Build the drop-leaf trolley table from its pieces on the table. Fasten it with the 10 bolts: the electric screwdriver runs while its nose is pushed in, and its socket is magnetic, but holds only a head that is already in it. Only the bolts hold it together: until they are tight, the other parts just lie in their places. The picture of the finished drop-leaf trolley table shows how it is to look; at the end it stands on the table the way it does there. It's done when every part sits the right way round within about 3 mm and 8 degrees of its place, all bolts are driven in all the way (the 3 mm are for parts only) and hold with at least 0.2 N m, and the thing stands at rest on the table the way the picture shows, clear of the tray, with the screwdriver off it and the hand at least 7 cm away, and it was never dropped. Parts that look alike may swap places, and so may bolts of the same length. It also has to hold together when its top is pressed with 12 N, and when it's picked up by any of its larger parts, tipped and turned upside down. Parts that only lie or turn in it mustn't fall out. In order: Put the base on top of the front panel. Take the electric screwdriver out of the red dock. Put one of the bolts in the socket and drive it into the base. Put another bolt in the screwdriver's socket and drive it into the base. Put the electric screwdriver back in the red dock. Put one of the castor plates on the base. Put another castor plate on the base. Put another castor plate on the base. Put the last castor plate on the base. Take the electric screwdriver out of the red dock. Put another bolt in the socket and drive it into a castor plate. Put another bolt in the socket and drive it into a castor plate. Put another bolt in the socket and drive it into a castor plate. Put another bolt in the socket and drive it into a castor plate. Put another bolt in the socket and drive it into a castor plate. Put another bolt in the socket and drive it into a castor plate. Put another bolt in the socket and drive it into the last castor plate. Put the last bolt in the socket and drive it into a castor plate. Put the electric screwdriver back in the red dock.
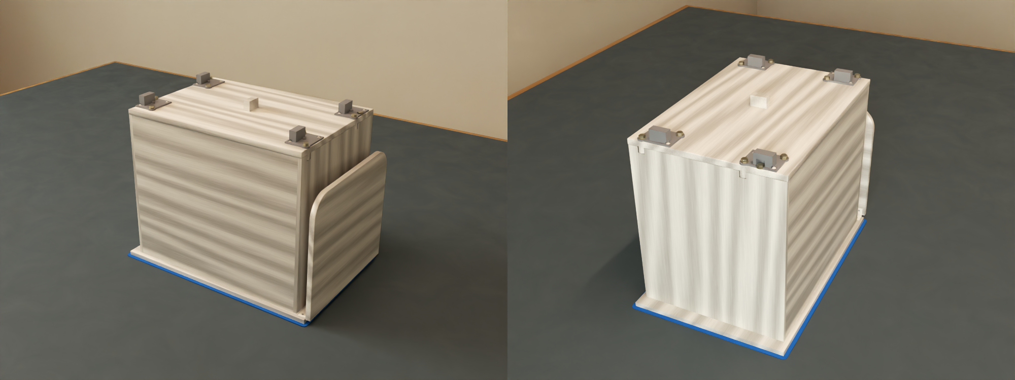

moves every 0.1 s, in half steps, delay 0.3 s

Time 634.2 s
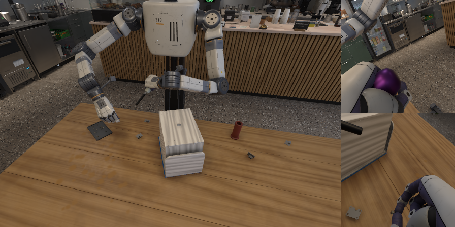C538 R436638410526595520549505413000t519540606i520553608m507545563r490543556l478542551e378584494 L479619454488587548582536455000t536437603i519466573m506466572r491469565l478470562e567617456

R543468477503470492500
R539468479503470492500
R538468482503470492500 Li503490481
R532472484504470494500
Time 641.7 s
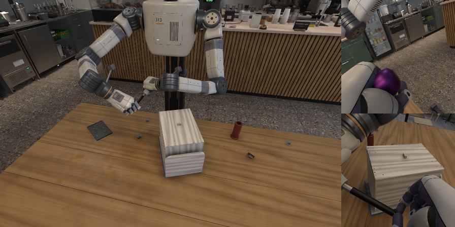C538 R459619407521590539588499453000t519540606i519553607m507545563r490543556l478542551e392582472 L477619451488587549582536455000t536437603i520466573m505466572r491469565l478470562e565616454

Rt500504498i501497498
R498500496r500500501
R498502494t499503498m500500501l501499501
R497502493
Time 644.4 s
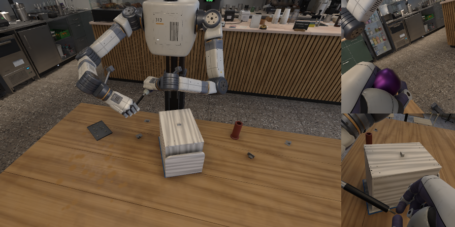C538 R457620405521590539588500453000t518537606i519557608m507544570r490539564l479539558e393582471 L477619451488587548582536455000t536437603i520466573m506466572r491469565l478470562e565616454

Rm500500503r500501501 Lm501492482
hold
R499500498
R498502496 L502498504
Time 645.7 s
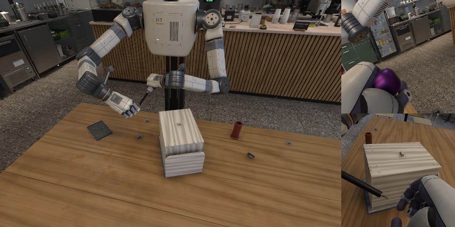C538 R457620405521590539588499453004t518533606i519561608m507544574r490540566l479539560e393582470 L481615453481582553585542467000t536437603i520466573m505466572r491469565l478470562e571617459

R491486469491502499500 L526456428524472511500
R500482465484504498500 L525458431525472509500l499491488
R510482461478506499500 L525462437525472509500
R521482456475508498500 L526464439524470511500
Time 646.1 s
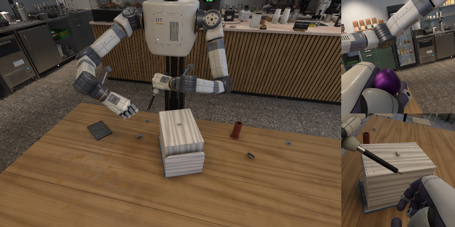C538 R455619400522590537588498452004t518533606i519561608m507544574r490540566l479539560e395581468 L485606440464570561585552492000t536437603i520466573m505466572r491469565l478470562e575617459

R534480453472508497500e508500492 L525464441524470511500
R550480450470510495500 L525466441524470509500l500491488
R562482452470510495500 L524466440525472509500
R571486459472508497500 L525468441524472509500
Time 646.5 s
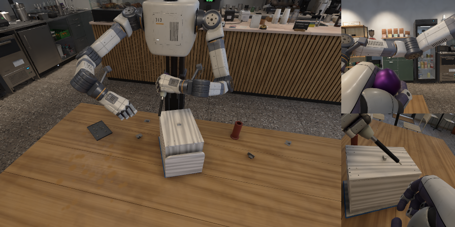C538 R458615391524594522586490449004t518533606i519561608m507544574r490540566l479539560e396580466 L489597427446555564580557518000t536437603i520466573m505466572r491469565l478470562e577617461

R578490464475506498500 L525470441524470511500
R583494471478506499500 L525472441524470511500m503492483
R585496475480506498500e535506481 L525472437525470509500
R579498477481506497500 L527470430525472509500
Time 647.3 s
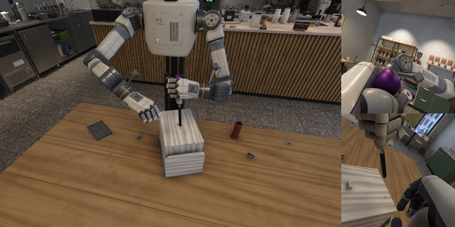C538 R487611376528595488580470448004t518533606i519561608m507544574r490540566l479539560e409584459 L499584401417524551555551566000t536437603i520466573m506466572r491469565l478470562e579617462

R526500495496502500500 L532468423525470509500
R512498497 L530470427525470509500
R504498500 L525474431525470509500m502492483
L522476440524470509500
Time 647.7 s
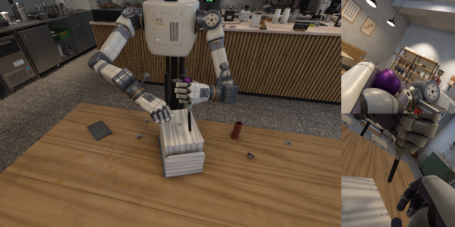C538 R497611373529594483579466449004t518533606i519561608m507544574r490540566l479539560e414584457 L504577384407510536537540584000t536437603i520466573m506466572r491469564l479470562e579615459

L520480450524470509500
L513486464524472509500l500491488
L508492477523474508500
L504498490518480506500
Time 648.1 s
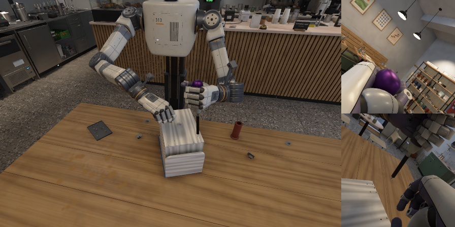C538 R498611373529594482578466448004t518533606i519561608m507544574r490540566l479539560e414584457 L510572370401498517516526595000t536437603i519466573m506466572r491469564l479470562e581614457

L503506497512486503500r499490489
L500526500t497489494
L500540500
L500544500
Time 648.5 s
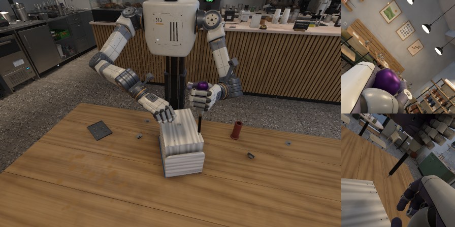C538 R498611373529594482578466448004t518533606i519561608m507544574r490540566l479539560e414584457 L511570365400491500499513599000t536437603i519466573m506466572r491469564l478470562e584614460

L500536500
L499518503
hold
hold
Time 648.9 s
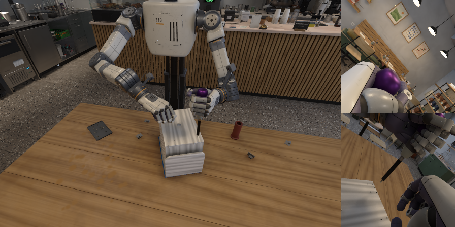C538 R498611373529594482578466448004t518533606i519561608m507544574r490540566l479539560e414584457 L511578365400490498497511599000t536437604i519466573m506466572r491469564l478470562e581617463

L500500500501500497500m501492483
hold
Lt498489492
hold
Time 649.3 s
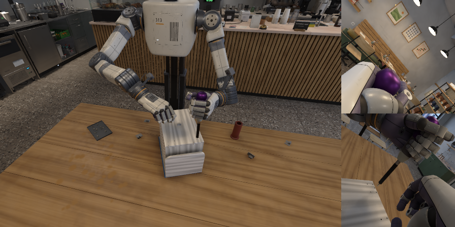C538 R498611373529594482578466448004t518533606i519561608m507544574r490540566l479539560e414584457 L511579365400490498497511599000t536437604i519466573m506466572r491469564l478470562e581617463

Lm502492483
Ll500491489
hold
Lr499490490
hold
L501502502t498490494
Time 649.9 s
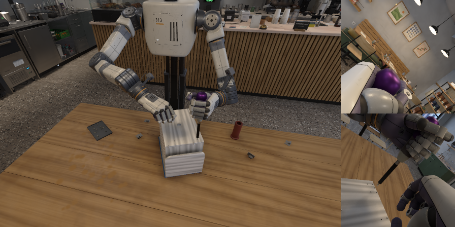C538 R498611373529594482578466448004t518533606i519561608m507544574r490540566l479539560e414584457 L511579365400491498497510599000t536437602i519466573m505466572r491469565l478470562e581617463

L501508502
L501514502
L501514502
L502512499
L503506497t497489494
L501502497
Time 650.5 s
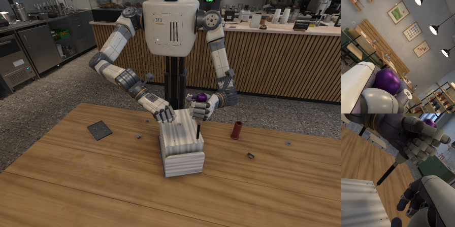C538 R498611373529594482578466448004t518533606i519561608m507544574r490540566l479539560e414584457 L512582365400491498497510599000t536437603i519466573m505466572r491469565l478470562e581618464

L498502501
L495502504
L494502507
L493500505
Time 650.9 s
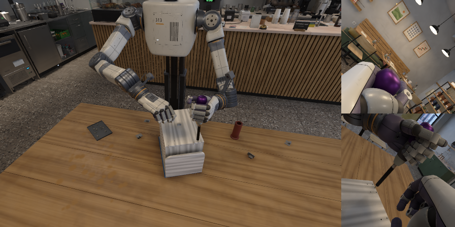C538 R498611373529594482578466448004t518533606i519561608m507544574r490540566l479539560e414584457 L512583365400491498497510599000t536437604i519466573m505466572r491469565l478470562e580618464

L496500502
L497502499
L501502497
L503502497
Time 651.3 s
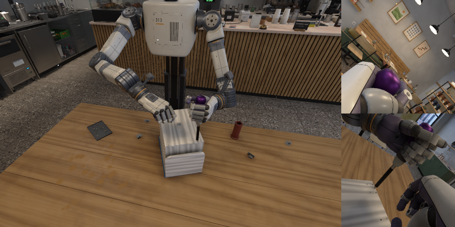C538 R498611373529594482578466448004t518533606i519561608m507544574r490540566l479539560e414584457 L511583365400492498497511599000t536437604i519466573m505466572r491469565l478470562e580618465

L505500496m503492483
L504500498
L504500500
L502502504t498489492
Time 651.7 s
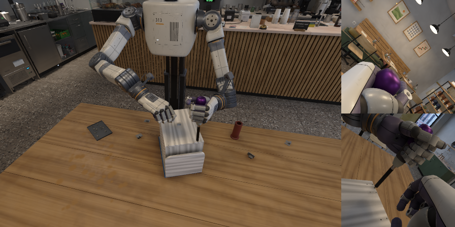C538 R498611373529594482578466448004t518533606i519561608m507544574r490540566l479539560e414584457 L511584365400491498497510599000t536437604i519466573m505466572r491469565l478470562e580618465

L498502505m502492483
L496502506
L495502504
L495504504
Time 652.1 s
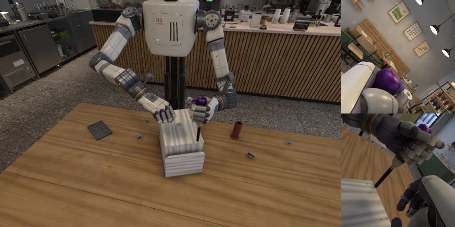C538 R498611373529594482578466448004t518533606i519561608m507544574r490540566l479539560e414584457 L512584365400491498497510599000t536437603i519466573m506466572r491469565l478470562e580619465

L497504499
hold
L501502497t498490494
hold
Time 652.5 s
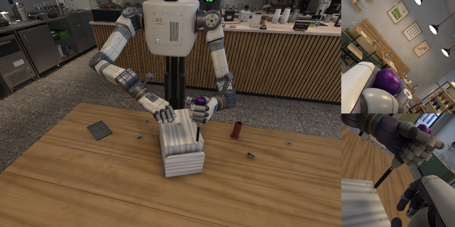C538 R498611373529594482578466448004t518533606i519561608m507544574r490540566l479539560e414584457 L511585366400492499498511599000t536436602i519466573m506466572r491469565l478470562e580619465

hold
Li503490481
hold
hold
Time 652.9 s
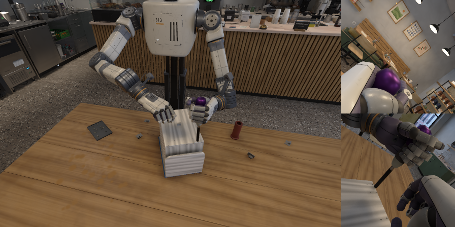C538 R498611373529594482578466448004t518533606i519561608m507544574r490540566l479539560e414584457 L511585365400492498498511599000t537437603i520466573m506466572r491469565l478470562e580618465

Le472512505
Ll499491489
hold
Li502489481
Ll500491489
L500502500r499490489
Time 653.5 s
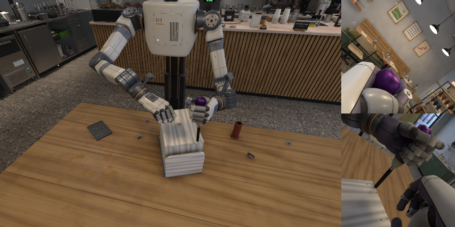C538 R498611373529594482578466448004t518533606i519561608m507544574r490540566l479539560e414585457 L511585365400492498497511599000t537437603i520466573m506466572r491469565l478470562e577620466

L499506498m501492483
L499508498
L499508498
hold
L499508498t497489494
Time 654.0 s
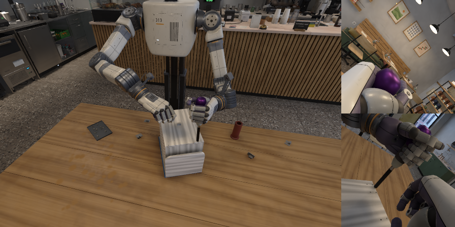C538 R498610373529594482578466448004t518533606i519561608m507544574r490540566l479539560e414584457 L511585365400492498497511599000t537437603i520466573m505466571r491469564l478470562e576620466

L497508499
L497510499
Ll500491488
Lt497489493i501489481
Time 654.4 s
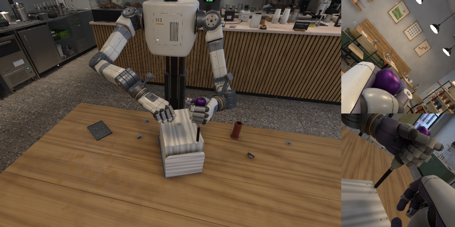C538 R498610373529594482578466448004t518533606i519561608m507544574r490540566l479539560e414584457 L511585365400492498497511599000t537437603i520466573m505466571r491469564l478470562e576620466

L497508499
L497510499
Lt497489493
Lm502492483
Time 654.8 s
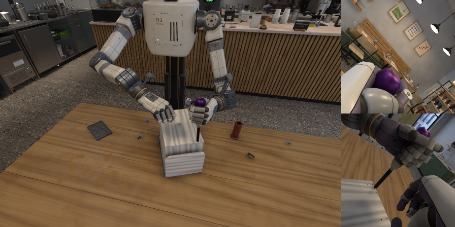C538 R498610373529594482578466448004t518533606i519561608m507544574r490540566l479539560e414585457 L511586365400493498497511599000t536437604i519466573m505466571r491469564l478470562e576620466

hold
L497510499
hold
Li502490481
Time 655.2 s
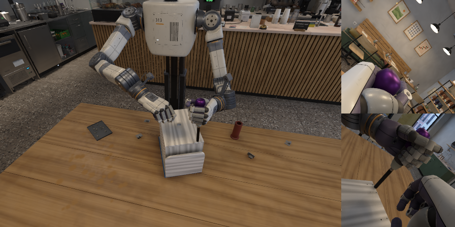C538 R498610373529594482578466448004t518533606i519561608m507544574r490540566l479539560e414585457 L511586365400493498497511599000t536437603i519466573m505466571r491469564l478470562e576620466

hold
L500510500
Lr499490490
hold
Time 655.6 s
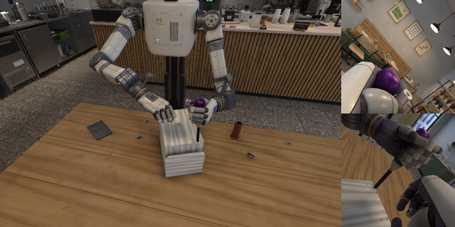C538 R498610373529594482578466448004t518533606i519561608m507544574r490540566l479539560e414584457 L511586365400493498497511599000t536437603i519466573m505466571r491469564l478470562e576620466

hold
L499510498
hold
hold
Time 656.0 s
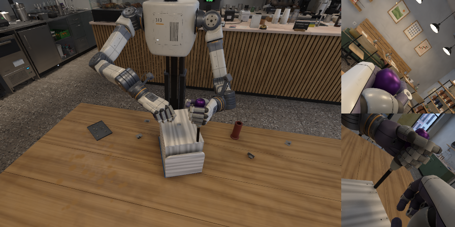C538 R498610373529594482578466448004t518533606i519561608m507544574r490540566l479539560e414584457 L511587365400493498497511599000t536437603i519466573m505466571r491469565l478470562e576620466

hold
L497510499i503490481
Ll501490489
hold
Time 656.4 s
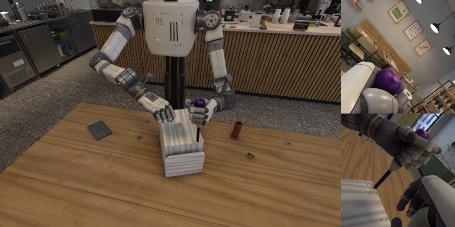C538 R498610373529594482578466448004t518533606i519561608m507544574r490540566l479539560e414584457 L511587365400493498497511599000t536437603i519466573m505466571r491469565l478470562e576620466

L499510498m502492484
Lt498489493
hold
hold
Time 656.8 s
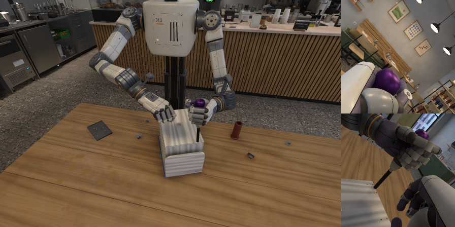C538 R498610373529594482578466448004t518533606i519561608m507544574r490540566l479539560e414584457 L511587365400493498497511599000t536437603i520466573m505466571r491469565l479469562e576620466

L499510498i502489481l500491489
hold
hold
L497510499
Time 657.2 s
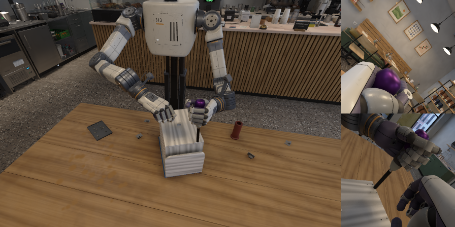C538 R498610373529594482578466448004t518533606i519561608m507544574r490540566l479539560e414584457 L511587365400493498497511599000t537437603i520466573m506466572r491469565l479469562e576620466

Ll499491489
hold
hold
hold
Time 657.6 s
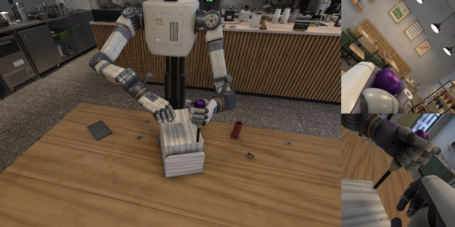C538 R498610373529594482578466448004t518533606i519561608m507544574r490540566l479539560e414584457 L511587365400493498497511599000t537437603i520466573m506466572r491468565l479469562e576620466

Li501490481
hold
hold
L499510498l500491488
Lr498491489
Lt497489494e465512510
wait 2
